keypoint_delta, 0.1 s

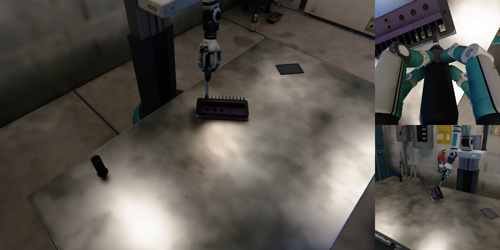R 96 777 1029, -4 93 -37, -19 36 91, 26, tips 0 -21 144, 20 -7 145, 12 16 145, -13 17 145, -21 -7 145. Base. Camera 973, -1 76 65, 100 1 0

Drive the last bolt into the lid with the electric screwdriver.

R498496487497511524503497498t501528480i460508467m475472472r525473473l540507468 B500500500
